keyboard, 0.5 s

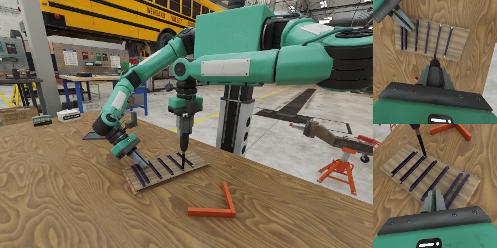R -149 365 560, 70 70 -15, -20 0 -98, 8. L 3 218 546, -1 100 0, 83 1 56, 30. Base. Camera 1155, 1 33 94, 100 -4 0

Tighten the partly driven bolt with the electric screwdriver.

L> d2 w2 x10
